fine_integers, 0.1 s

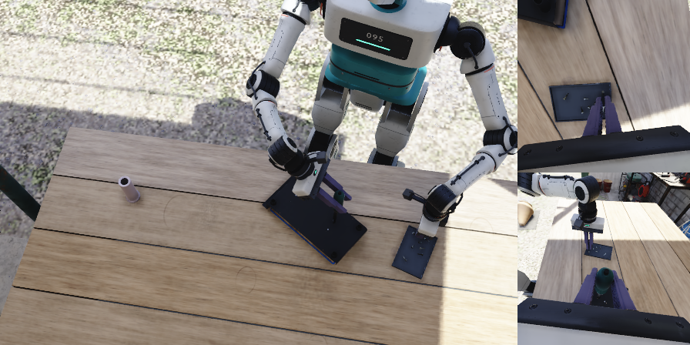R 559 80 226, -1 72 -70, 100 1 0, 31. L 471 321 32, 0 0 -100, -100 -3 0, 7. Base. Camera 1207 166 1661, -40 -22 -89, -41 91 -4
55863,7997,22633,-17356,-17587,-7332,3053,47119,32078,3244,22480,-21908,-40,683,0,0,0

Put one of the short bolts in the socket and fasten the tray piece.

55846,7978,22722,-17350,-17589,-7338,2057,47112,32076,3045,22449,-22007,6,893,0,-1,-2
